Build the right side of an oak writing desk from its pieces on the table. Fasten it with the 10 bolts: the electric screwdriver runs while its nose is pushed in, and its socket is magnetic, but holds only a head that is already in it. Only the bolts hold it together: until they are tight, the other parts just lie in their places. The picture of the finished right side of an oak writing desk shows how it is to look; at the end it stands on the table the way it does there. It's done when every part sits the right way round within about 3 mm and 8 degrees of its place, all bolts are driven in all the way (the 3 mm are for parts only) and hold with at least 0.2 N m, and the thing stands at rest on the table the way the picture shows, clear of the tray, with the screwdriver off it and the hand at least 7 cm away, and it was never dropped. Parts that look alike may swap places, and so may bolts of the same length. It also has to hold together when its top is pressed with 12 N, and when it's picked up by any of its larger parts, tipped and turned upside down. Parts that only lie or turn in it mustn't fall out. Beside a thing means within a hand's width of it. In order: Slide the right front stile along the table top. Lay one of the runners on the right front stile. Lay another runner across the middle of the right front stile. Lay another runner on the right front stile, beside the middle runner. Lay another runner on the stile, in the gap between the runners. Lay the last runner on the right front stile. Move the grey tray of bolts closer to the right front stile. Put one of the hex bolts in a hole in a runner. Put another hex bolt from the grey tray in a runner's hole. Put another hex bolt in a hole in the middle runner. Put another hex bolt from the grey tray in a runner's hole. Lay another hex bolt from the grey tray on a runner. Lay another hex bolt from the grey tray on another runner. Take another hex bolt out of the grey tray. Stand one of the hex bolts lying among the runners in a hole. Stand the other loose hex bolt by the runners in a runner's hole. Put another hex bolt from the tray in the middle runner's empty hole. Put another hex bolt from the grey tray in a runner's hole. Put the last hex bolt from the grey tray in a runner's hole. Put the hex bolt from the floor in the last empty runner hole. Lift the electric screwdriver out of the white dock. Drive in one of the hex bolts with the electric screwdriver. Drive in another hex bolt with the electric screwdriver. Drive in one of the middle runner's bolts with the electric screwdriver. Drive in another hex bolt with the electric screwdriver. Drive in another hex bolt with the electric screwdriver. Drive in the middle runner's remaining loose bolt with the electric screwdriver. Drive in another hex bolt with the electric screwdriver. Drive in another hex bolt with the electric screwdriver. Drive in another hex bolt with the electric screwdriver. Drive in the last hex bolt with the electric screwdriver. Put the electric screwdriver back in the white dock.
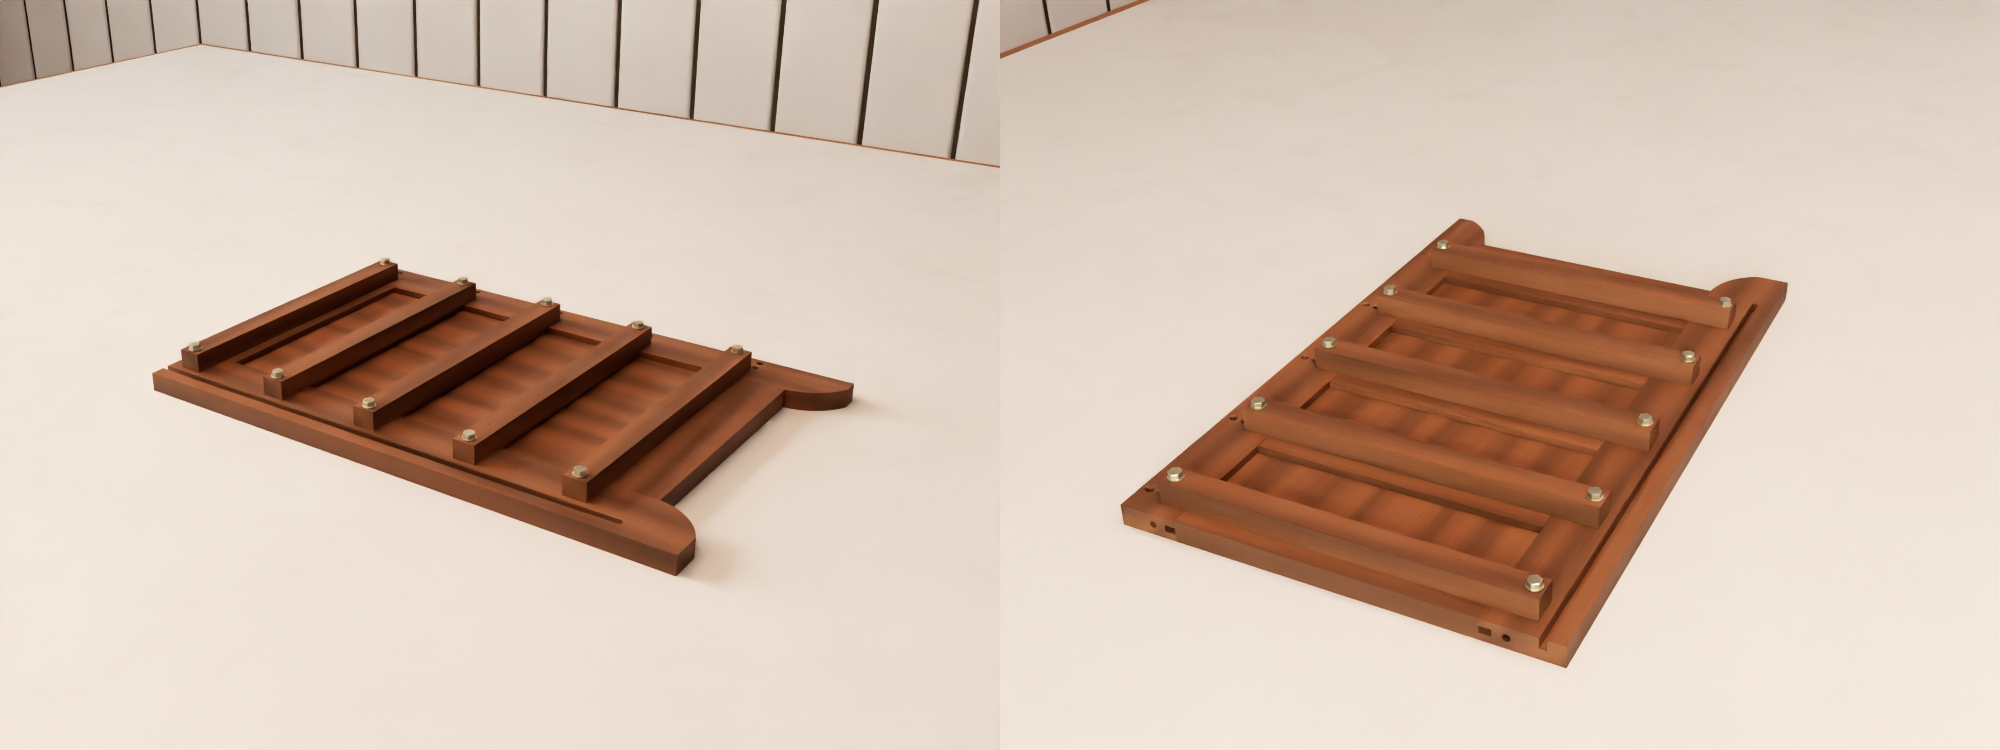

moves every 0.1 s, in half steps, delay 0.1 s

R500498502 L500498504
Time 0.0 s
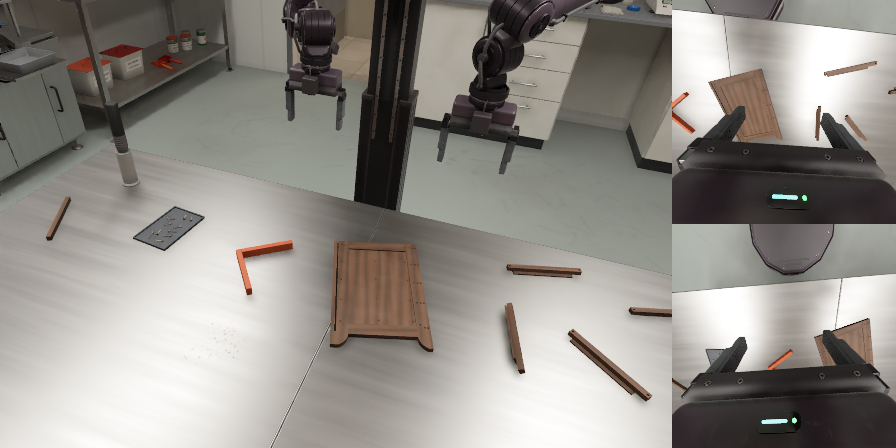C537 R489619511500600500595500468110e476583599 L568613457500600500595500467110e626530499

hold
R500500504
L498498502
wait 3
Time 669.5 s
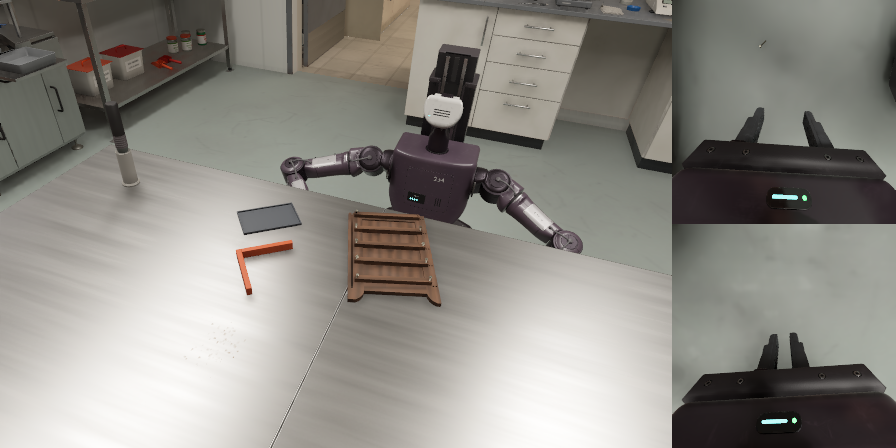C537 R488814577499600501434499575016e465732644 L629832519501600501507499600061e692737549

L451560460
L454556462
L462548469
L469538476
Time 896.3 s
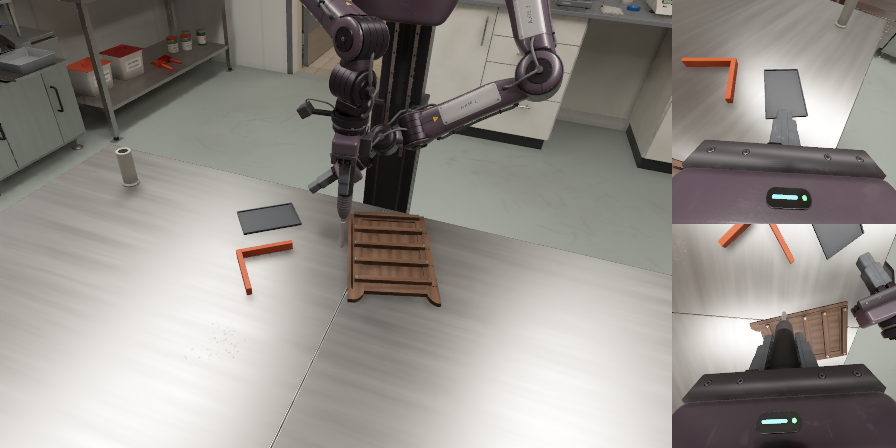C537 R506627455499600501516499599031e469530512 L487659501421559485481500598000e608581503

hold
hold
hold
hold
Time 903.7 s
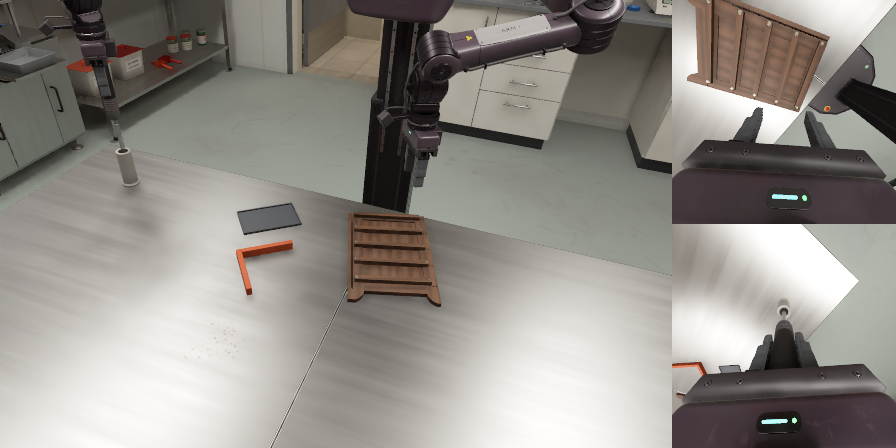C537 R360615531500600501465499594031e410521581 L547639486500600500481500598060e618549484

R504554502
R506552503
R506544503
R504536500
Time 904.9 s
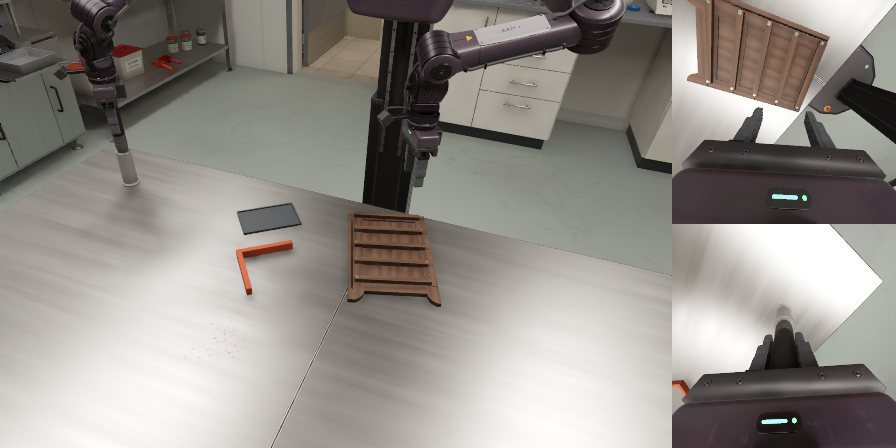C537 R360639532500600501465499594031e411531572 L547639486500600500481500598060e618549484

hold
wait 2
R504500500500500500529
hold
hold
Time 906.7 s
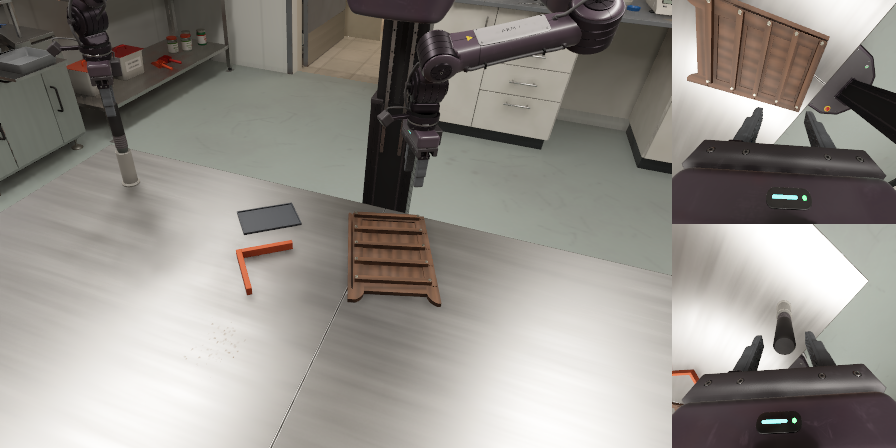C537 R360623531500600501465499594060e410524579 L547639486500600500481500598060e618549484

R502464500
R504480502
R503490504
hold
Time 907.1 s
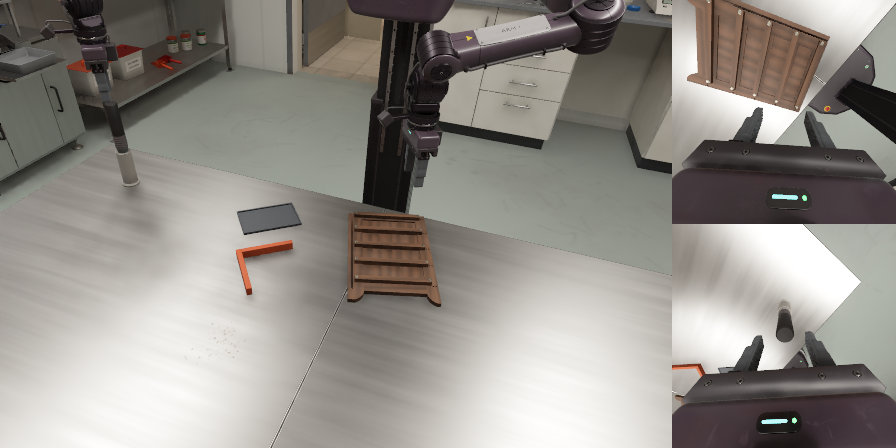C537 R360615531500600501465499594060e410522581 L547639486500600500481500598060e618549484

hold
hold
hold
hold
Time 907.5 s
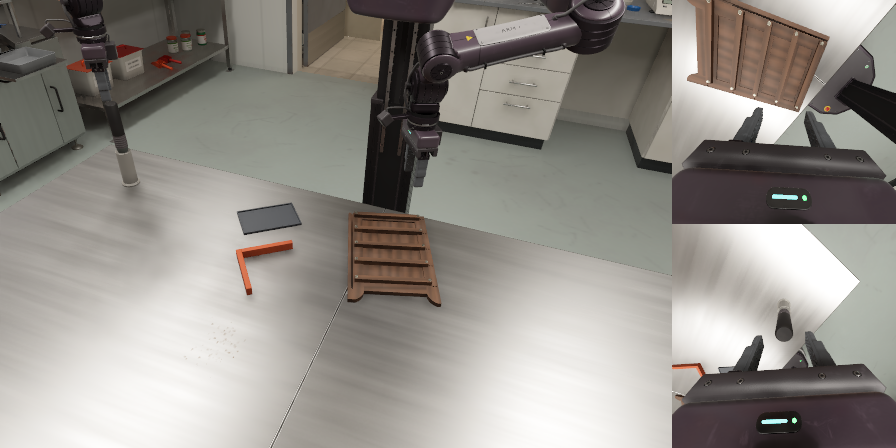C537 R360615531500600501465499594060e410522581 L547639486500600500481500598060e618549484

hold
hold
hold
hold
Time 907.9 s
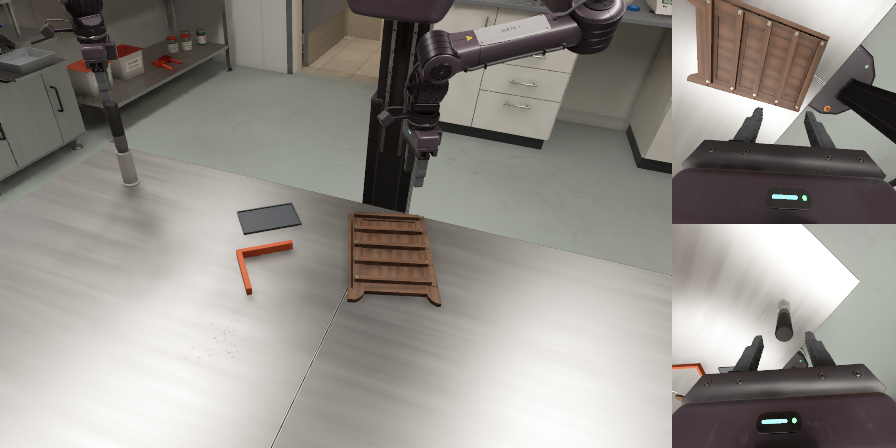C537 R360615531500600501465499594060e410522581 L547639486500600500481500598060e618549484

done
